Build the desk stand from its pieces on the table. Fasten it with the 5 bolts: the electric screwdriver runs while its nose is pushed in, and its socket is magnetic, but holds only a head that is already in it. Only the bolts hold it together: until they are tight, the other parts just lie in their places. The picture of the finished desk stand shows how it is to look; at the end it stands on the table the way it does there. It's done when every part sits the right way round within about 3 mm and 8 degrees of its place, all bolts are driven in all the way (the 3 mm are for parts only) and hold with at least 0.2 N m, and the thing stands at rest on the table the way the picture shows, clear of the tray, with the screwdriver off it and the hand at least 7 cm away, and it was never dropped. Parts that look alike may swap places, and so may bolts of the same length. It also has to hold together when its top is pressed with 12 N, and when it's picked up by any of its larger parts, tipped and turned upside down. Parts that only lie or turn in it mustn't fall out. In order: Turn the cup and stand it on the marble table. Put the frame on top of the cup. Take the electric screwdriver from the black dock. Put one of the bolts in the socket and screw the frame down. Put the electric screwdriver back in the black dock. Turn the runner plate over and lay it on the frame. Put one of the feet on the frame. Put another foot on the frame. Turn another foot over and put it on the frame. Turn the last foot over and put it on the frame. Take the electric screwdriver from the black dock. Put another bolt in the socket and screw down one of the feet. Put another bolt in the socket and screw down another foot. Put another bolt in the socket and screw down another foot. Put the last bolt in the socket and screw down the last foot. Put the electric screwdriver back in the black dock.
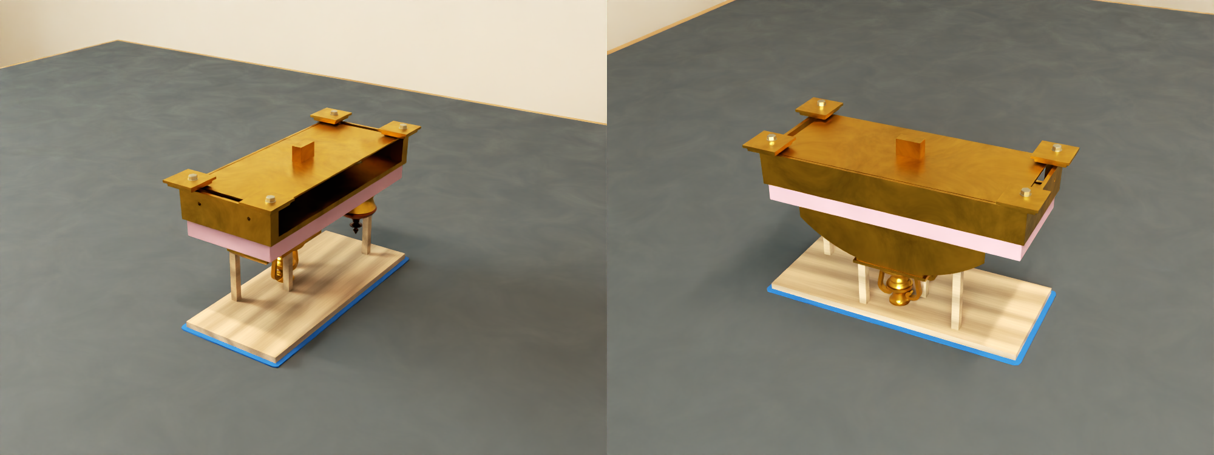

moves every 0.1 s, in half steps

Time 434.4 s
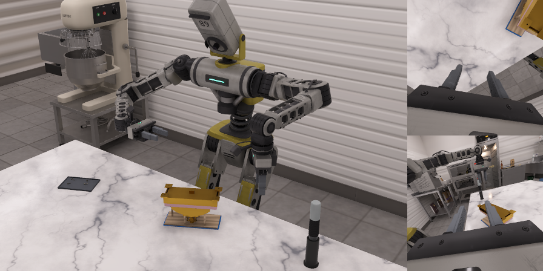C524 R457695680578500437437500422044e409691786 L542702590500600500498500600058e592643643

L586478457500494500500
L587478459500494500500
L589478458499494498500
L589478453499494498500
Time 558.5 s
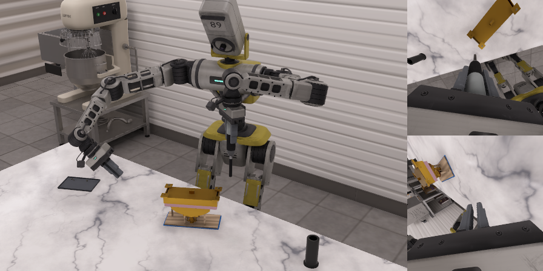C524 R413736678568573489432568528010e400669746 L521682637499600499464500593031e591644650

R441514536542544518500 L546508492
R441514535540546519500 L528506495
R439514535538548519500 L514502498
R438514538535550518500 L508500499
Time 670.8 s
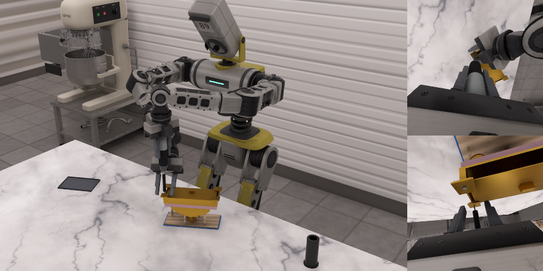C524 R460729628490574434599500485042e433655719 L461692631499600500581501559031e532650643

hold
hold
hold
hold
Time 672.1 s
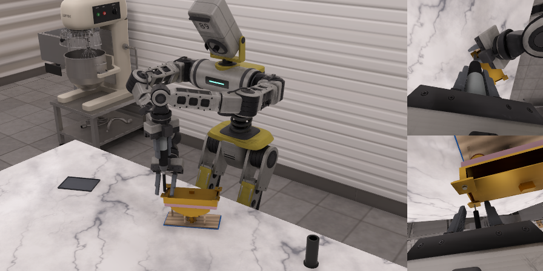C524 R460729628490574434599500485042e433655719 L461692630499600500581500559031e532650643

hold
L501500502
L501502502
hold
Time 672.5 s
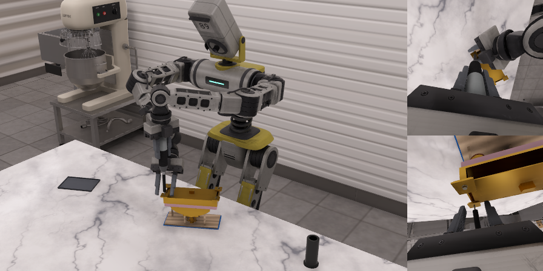C524 R460729628490574434599500485042e433655719 L461693631499600500581501559031e532650643

hold
hold
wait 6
R500500500500500500494
hold
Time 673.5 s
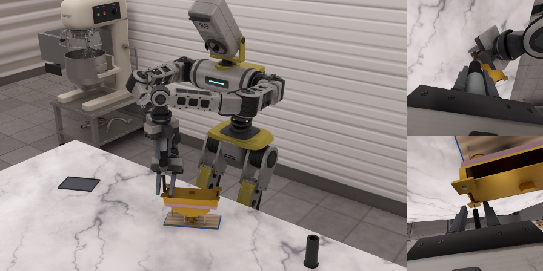C524 R460729628490574434599500485036e433655719 L461693631499600500581500559031e532650643

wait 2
L500500500
hold
L501502502
L501502502
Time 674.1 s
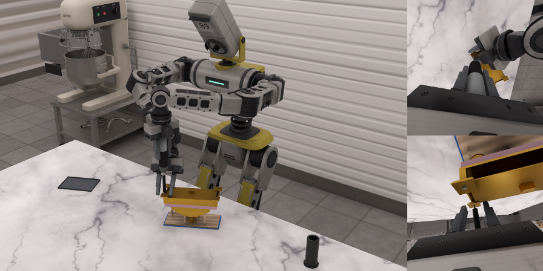C524 R460729628490574434599500485036e433655719 L461693631499600500581501559031e532650643

L500502500
L500500500
L500500500
L500500500
R500500500500500500464 L500500500
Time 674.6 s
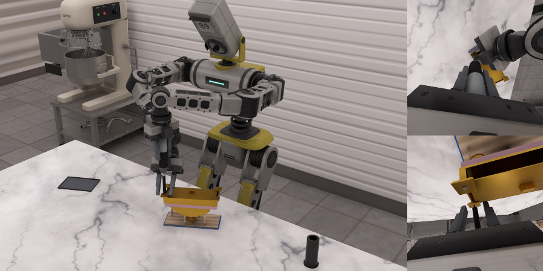C524 R460729628490574434599500485036e433655719 L461694631499600500581500559031e532651643

L500502500
hold
hold
hold
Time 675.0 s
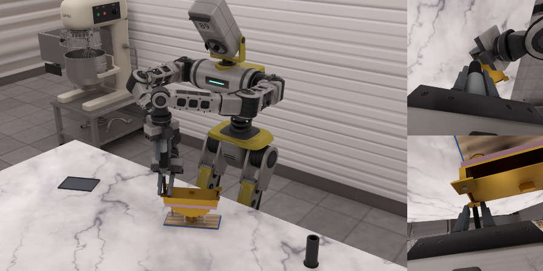C524 R460729628490574434599500485025e433655719 L461694631499600500581501559031e532651643

hold
hold
hold
hold
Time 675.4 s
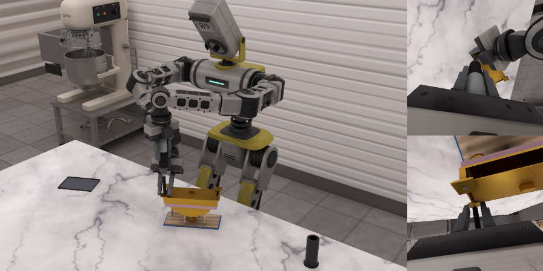C524 R460729628490574434599500485025e433655719 L461694631499600500581501559031e532651643

hold
hold
hold
hold
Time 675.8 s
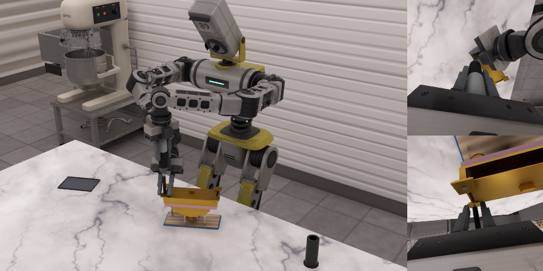C524 R460729628490574434599500485025e433655719 L461694631499600500581501559031e532651643

L500502500
L500506500
L500510500
hold
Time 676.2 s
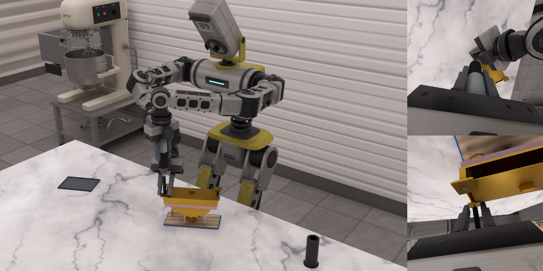C524 R460729628490574434599500485025e433655719 L461694631499600500581501559031e532651643

L500510500
hold
L500510500
hold
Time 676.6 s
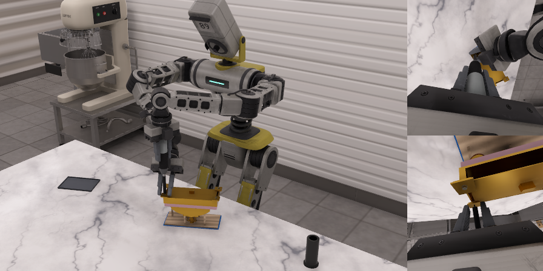C524 R460729628490574434599500485025e433655719 L461695631499600500581501559031e532651643

L500510500
L500512500
hold
hold
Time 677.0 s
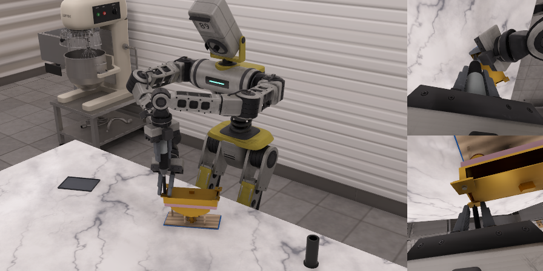C524 R460729628490574434599500485025e433655719 L461695631499600500581501559031e532651642

hold
hold
L498512501
hold
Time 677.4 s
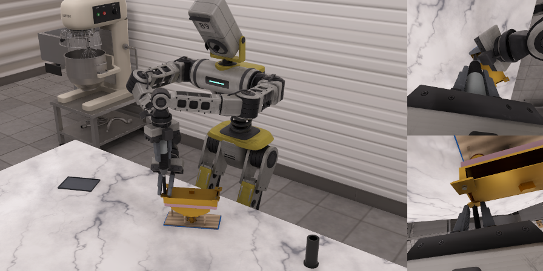C524 R460729628490574434599500485025e433655719 L461695631499600500581501559031e532651642

hold
hold
L499512498
hold
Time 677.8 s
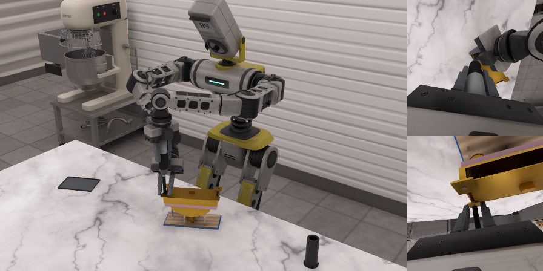C524 R460729628490574434599500485025e433655719 L461695631499600500581501559031e532651643

L500512500
hold
hold
L500512500
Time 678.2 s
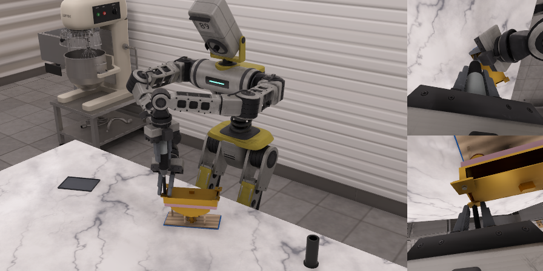C524 R460729628490574434599500485025e433655719 L461696631499600500581501559031e532652642

hold
L500514500
hold
hold
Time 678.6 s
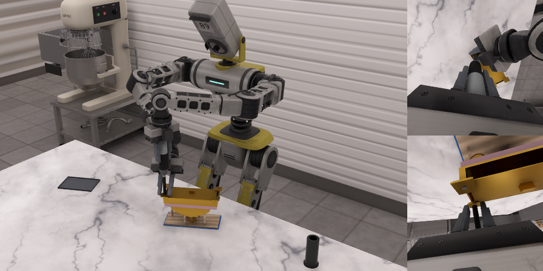C524 R460729628490574434599500485025e433655719 L461696631499600500581501559031e532652642

L499512498
hold
hold
hold
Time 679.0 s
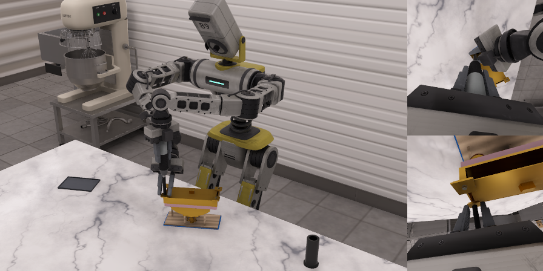C524 R460729628490574434599500485025e433655719 L461696631499600500581501559031e532652642

hold
L498512501
hold
L500512500
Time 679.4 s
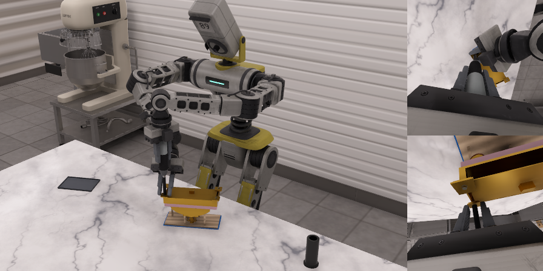C524 R460729628490574434599500485025e433655719 L461696631499600500581501559031e532652643

L500512500
hold
hold
hold
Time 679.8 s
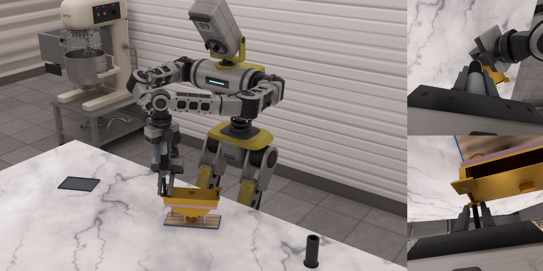C524 R460729628490574434599500485025e433655719 L461696631499600500581501559031e532652642

hold
hold
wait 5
Le497520499
Re502494499
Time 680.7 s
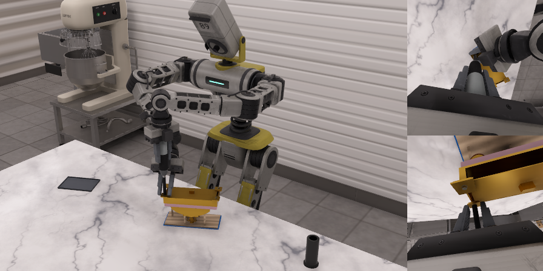C524 R460729628490574434599500485025e433655719 L461696631499600500581501559031e532653642

hold
hold
hold
hold
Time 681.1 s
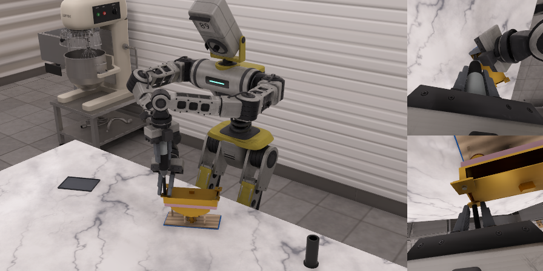C524 R460729628490574434599500485025e433655719 L461696631499600500581501559031e532653642

hold
hold
hold
hold
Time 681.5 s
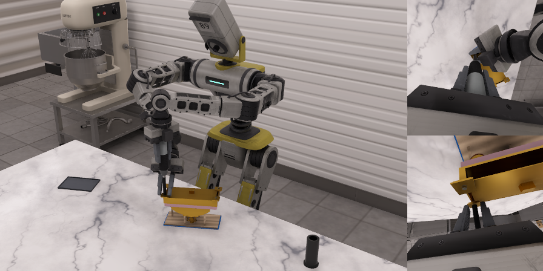C524 R460729628490574434599500485025e433655719 L461696631499600500581501559031e532653642

hold
hold
hold
hold
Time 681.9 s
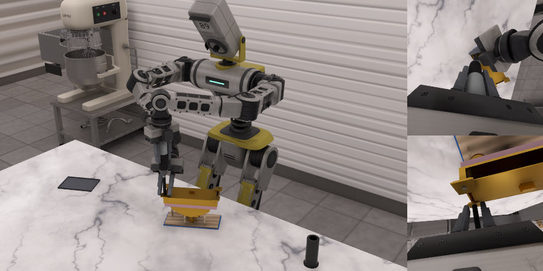C524 R460729628490574434599500485025e433655719 L461696631499600500581501559031e532653642

hold
hold
hold
hold
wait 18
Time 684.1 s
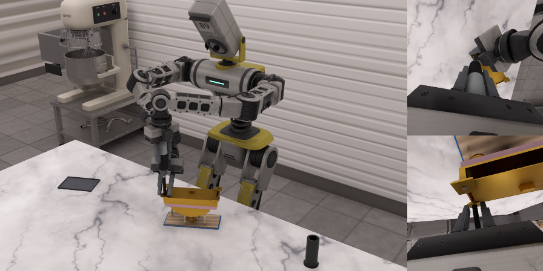C524 R460729628490574434599500485025e433655719 L461696631499600500581501559031e532653642

hold
hold
hold
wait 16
R500500500500500500517
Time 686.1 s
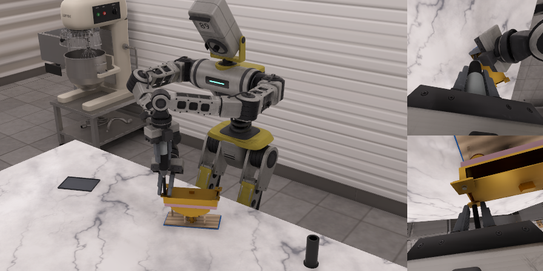C524 R460729628490574434599500484025e433655719 L461696631499600500581501559031e532653642

hold
hold
hold
hold
R499494503 L500508500
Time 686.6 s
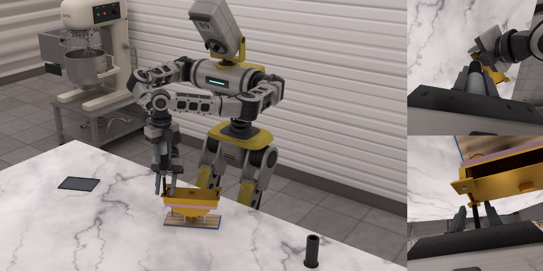C524 R461729628490574434599500484042e433655719 L461696631499600500581501559031e532653642

R500488506 L500504500
R503478512 L500500500
R503470518 L499498498
R494462524 L498488501
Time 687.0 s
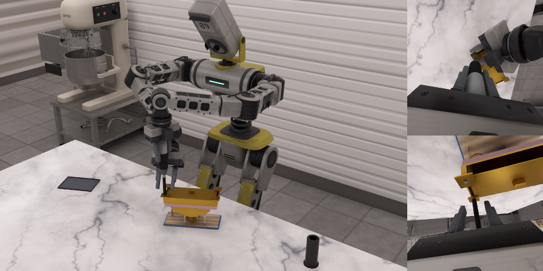C524 R461724632490574434599500485042e431651721 L461695631499600500581500559031e532653642

R483458528 L500478500
R471462546 L507462497
R462470567 L520456492
R452480580 L546472480
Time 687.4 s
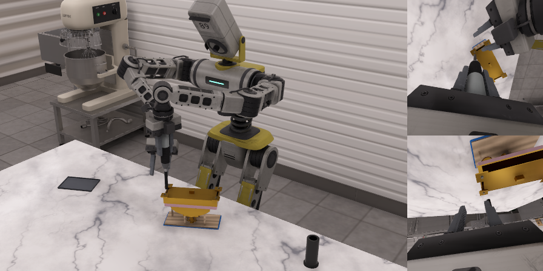C524 R454716643490574434599500485042e423643730 L464688629499600500581501559031e533650642

R449488583 L570490465
R449494583 L586500457
R449500583 L592502455
R448502581e461492585 L591504453499500498500
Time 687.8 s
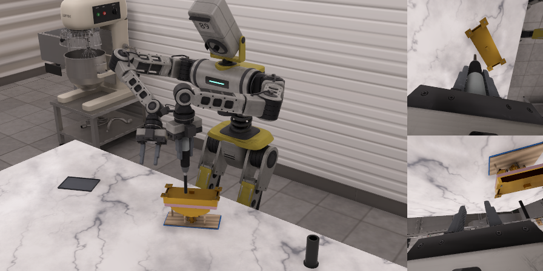C524 R444715659490574434599500485042e412641747 L480688621499600500581501559031e549651637

R448502581 L589504453
R449502583e465516600 L588502456
R449502583e467534610 L589498458
R449506583e475542616 L589500458
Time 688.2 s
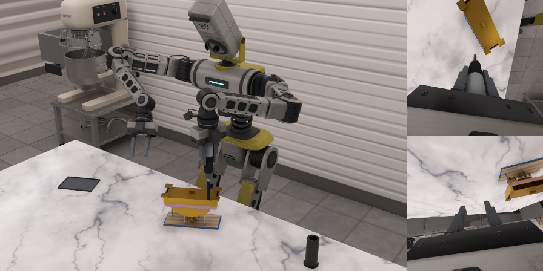C524 R433715677490574434599500485042e404644769 L499689611499600500581501559031e565653636

R448510579e485544618 L591502457
R452514573 L591506457
R460516561e504538591 L588506456
R472514543 L588506456
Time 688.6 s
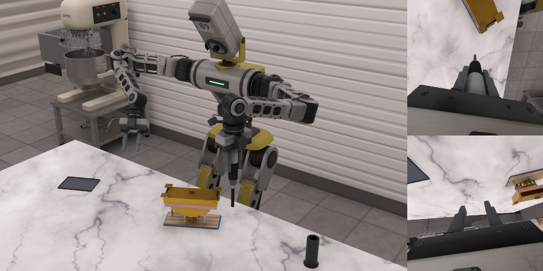C524 R422718694490574434599500485042e403653792 L521691601499600500581500559031e579654638

R481510529 L588506456
R490504517 L588504456
R495504509 L586502457
R496502506 L586500457499500498500
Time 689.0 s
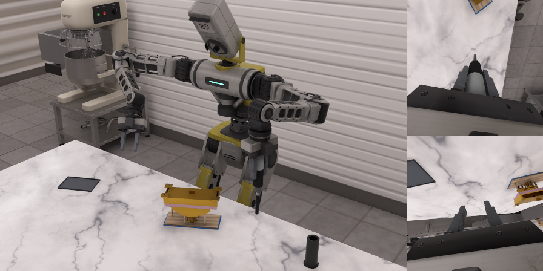C524 R420719697490574434599500485042e404655798 L540692591500600500581500559031e589656640

L588502456
L590502455
L592500456
L591498457
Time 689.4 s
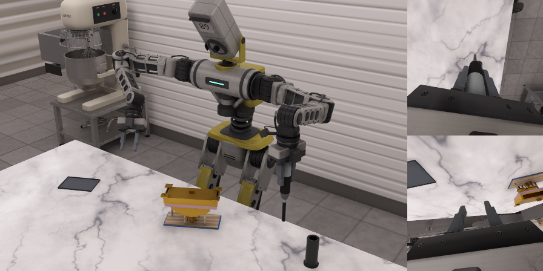C524 R420719697490574434599500485042e404655799 L560692582500600500581500559031e594656642

L586498457
L579500460
L568502466
L549504476
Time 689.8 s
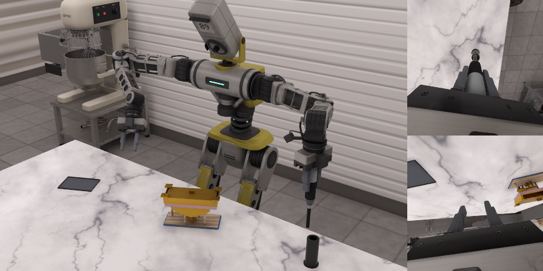C524 R420719697490574434599500485042e404655799 L577693574500600500581500559031e593655642

L526506485
L512508493
L505508496
L502504499
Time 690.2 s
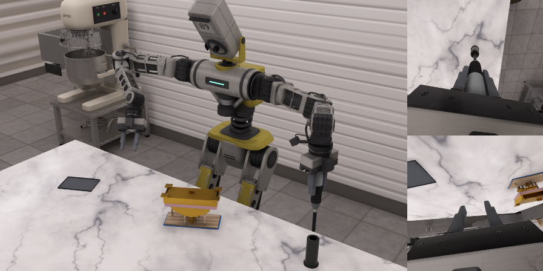C524 R420719697490574434599500485042e404655799 L580695572500600500581500559031e592655642

L500502500
hold
hold
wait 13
L500500500
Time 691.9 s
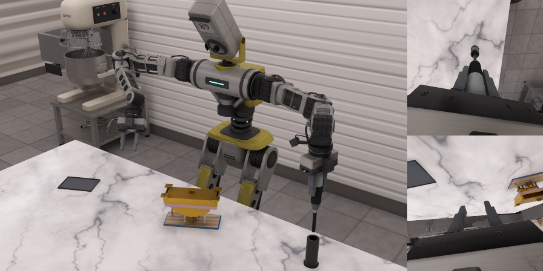C524 R420719697490574434599500485042e404655799 L579695572500600500581500559031e592655641

L500512500
L502526499
L501548497
L500564496
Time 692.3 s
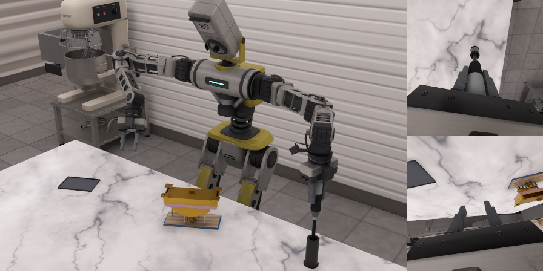C524 R420719697490574434599500485042e404655799 L580704571500600500581500559031e593658642

L499572498
L501568502
L501554502
L501540502
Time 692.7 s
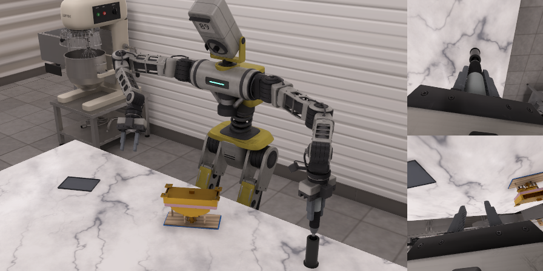C524 R420719697490574434599500485042e404655799 L580717571500600500581500559031e594663642

L501528502
L501522502
L501518502
L500516500
